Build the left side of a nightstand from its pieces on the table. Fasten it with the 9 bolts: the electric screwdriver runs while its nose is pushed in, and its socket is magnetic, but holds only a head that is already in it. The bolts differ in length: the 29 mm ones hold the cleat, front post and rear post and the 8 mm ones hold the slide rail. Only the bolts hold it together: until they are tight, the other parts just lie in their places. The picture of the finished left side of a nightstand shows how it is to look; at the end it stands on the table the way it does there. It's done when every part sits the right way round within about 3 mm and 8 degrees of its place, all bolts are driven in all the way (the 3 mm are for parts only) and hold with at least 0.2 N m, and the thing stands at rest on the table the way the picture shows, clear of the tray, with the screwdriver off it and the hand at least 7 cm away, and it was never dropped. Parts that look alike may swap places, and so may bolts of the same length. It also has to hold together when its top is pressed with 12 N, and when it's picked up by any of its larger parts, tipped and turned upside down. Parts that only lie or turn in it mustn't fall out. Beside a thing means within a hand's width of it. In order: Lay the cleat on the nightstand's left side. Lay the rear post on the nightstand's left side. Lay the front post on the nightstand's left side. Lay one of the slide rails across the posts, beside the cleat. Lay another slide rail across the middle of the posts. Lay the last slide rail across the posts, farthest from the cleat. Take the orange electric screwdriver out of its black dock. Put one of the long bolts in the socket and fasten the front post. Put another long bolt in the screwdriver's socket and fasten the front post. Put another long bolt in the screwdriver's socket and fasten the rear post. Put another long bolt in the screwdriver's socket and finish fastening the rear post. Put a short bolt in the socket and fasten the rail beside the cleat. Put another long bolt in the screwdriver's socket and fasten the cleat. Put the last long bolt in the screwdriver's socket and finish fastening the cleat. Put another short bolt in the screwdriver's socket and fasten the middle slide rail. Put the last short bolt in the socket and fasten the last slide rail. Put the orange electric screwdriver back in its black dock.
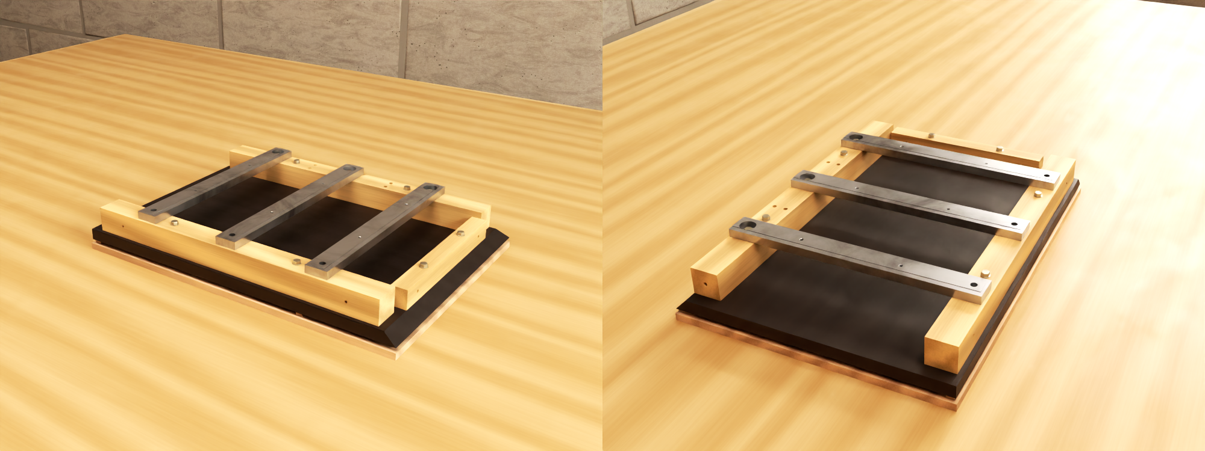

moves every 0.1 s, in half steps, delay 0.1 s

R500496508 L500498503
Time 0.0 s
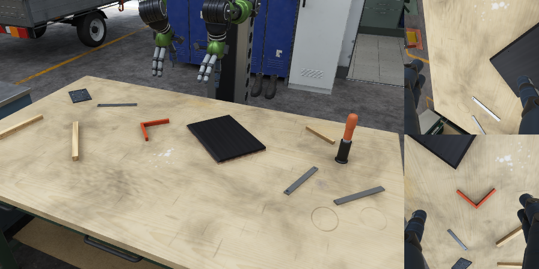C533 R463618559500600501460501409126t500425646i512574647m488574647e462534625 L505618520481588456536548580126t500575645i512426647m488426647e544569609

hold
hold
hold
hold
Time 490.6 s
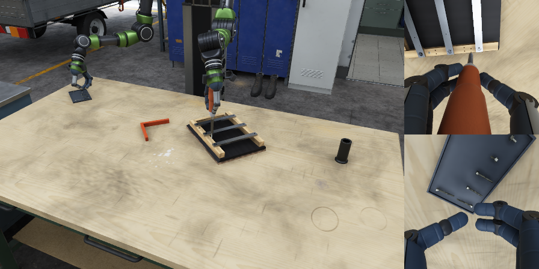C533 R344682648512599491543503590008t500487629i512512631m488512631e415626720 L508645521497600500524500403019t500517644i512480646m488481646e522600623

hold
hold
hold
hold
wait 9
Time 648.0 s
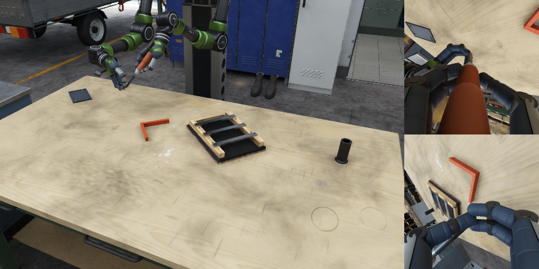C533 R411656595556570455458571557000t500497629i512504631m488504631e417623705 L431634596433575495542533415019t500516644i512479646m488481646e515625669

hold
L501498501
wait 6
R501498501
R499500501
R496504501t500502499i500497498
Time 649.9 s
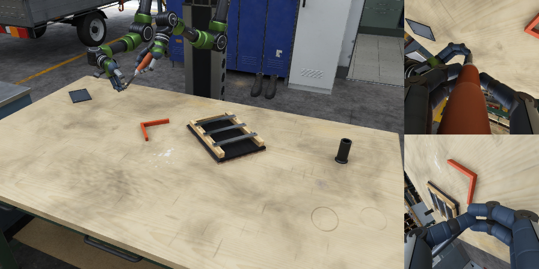C533 R409658595556570455458571557000t500497629i512504631m488503631e416623704 L431634596434575495543533416019t500516644i512479646m488481646e515625669

hold
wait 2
Rt500501500m500499499
Rt500497500i500502499m500503499
Rt500493500i500506499m500507499 Lt500480491
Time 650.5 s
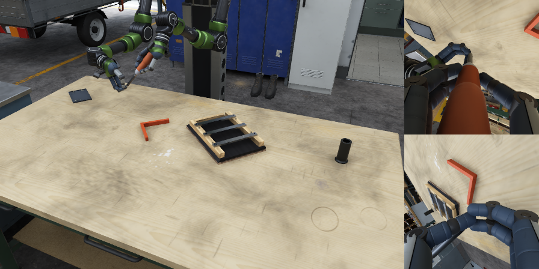C533 R409658595555570455458571557000t500497629i512504631m488503631e416623704 L431634596434575495543533416019t500516644i512479646m488481646e515625669

Rt500491501i500507500m500508500
Rt500493501i500506500
hold
hold
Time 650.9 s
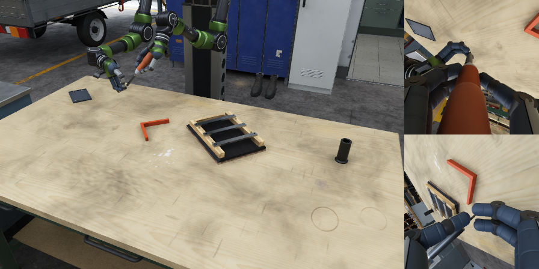C533 R409659595555570455458571557005t500488630i512510630m488511631e416623704 L431634596433575495543533416019t500516644i512479646m488481646e515625669

hold
Rt500499500
hold
R500496503
R499494504i500501500
R496490507
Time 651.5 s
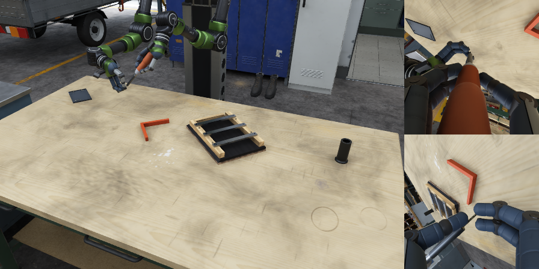C533 R409658595555570455458571557008t500487630i512511630m488511631e416623704 L431634596433575495543533416019t500516644i512479646m488481646e515625669

R490484513
R482474521
R473466530
R469462537
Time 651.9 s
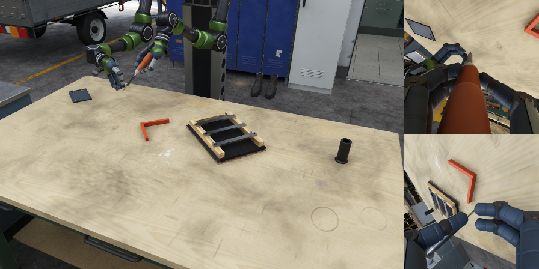C533 R407655597555570454458571557008t500487630i512512630m488511631e416623705 L431634596433575496543533416019t500516644i512479646m488481646e515625669

R472462537
R477470531
R487480518
hold
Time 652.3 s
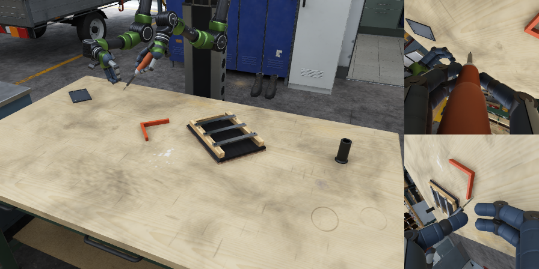C533 R402650602555570454458571557008t500487630i512512630m488511631e415624708 L431634596433575495543533416019t500516644i512479646m488481646e515625669

hold
hold
hold
hold
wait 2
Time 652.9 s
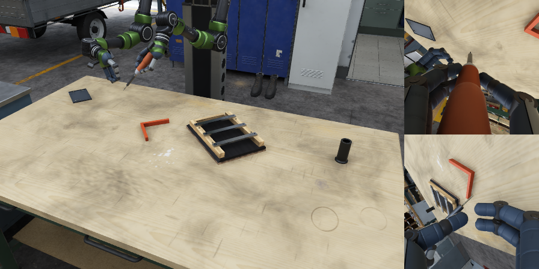C533 R402650602555570455458571557008t500487630i512512630m488511631e415624708 L431634596433575495543533416019t500516644i512479646m488481646e515625669

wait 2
R500498503 L504498501
R493502507501500501500 L513496496501500496500
R482508513504500504500 L525496491501500490500
R462518524510500510500 L551498483501500484500
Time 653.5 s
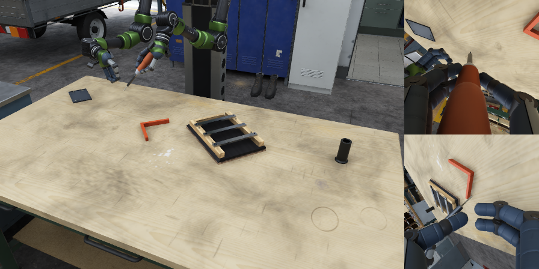C533 R401650603555570455458570558008t500487630i512512630m488511631e415624708 L432634595435576496544533416019t500516644i512479646m488481646e515624668

R442526536516500513500 L575500476501500476500
R425534547520500517500 L599500466503500469500
R415540554523500517500 L612500461503500463500
R408544558526502520500 L621500457503500460500
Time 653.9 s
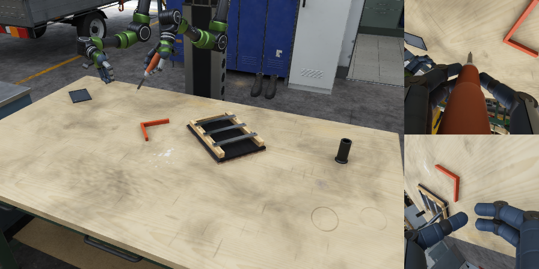C533 R390656609549578462453561564008t500487630i512512630m488511631e411623707 L446635590447585497548527417019t500516644i512479646m488481646e515624666

R405542558526502520500 L624502454504500459500
R405542558527500521500 L626500453504500459500
R405544558527500521500 L626500453504500459500
R403544558526500523500 L627502454503500458500
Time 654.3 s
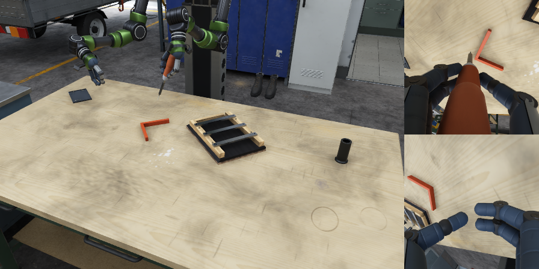C533 R375663618540588473447546572008t500487630i512512630m488511631e406621706 L466636583467594499553518417019t500516644i512479646m488481646e516623661

R404544560526500523500 L626502453503500458500
R403544558526500523500 L624504454504500459500
R404544557527502521500 L619506457503500460500
R404544557527502521500 L602516466503500466500
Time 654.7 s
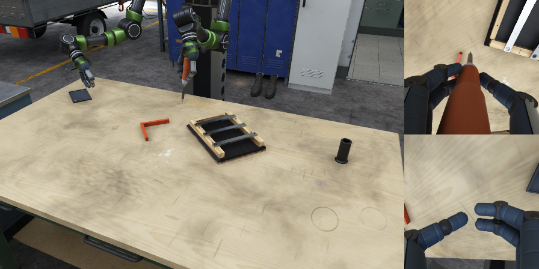C533 R359671628529595486443529577008t500487630i512512630m488511631e399618705 L486637575488599501556507417019t500516644i512479646m488481646e518622657

R404544557527500521500 L580524473501500473500
R408542556524500521500 L552534481501500482500
R417538550523500520500 L530540490
R434530541518500515500 L514536497
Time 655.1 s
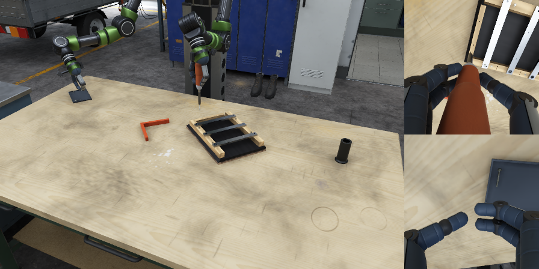C533 R343678637519598499441512580008t500487630i512512630m488511631e392613702 L496642572500600502556501417019t500516644i512479646m488481646e520622657

R451522530514500511500 L507528501
R470512519 L504516501
R486504511
hold
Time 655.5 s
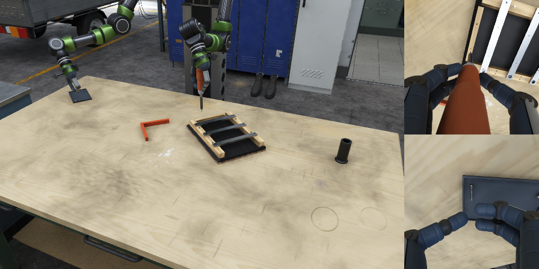C533 R337682640515599505441505581008t500487630i512512630m488511631e388611701 L497646571501600502556501417019t500516644i512479646m488481646e520622658

hold
hold
hold
hold
hold
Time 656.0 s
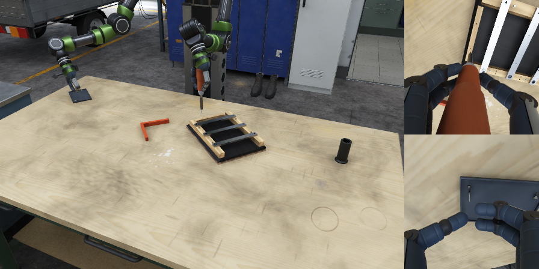C533 R337682641514599505441504581008t500487630i512512630m488511631e388611701 L497646571501600502556501417019t500516644i512479646m488481646e520622658

hold
R501498501
hold
hold
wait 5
